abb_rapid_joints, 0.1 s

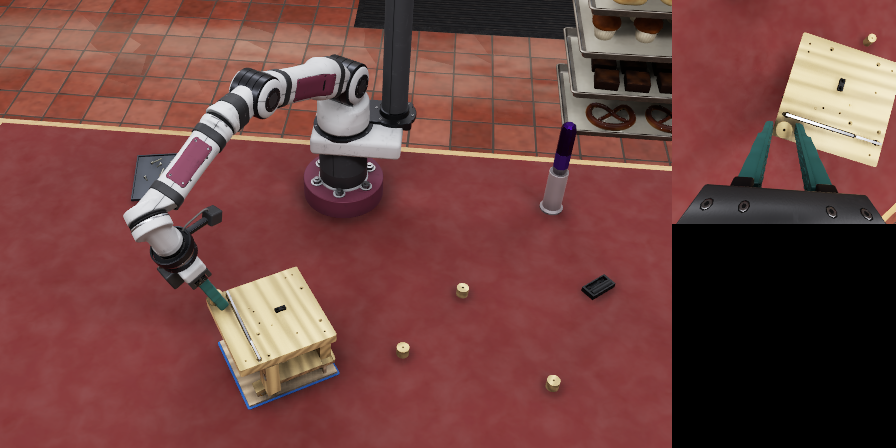R joints 25 58 50 -29 111 -16, 438 -167 137, -24 25 -94, 71 70 0, 31. Camera 1340 169 1224, -71 -10 -70, -13 99 -1
MoveAbsJ [24.6,58.0,50.0,-28.5,110.6,-16.5], vmax, fine, tool0;
g_MoveTo 31.2;

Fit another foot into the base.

MoveAbsJ [24.6,57.7,49.6,-29.1,111.7,-16.9], vmax, fine, tool0;
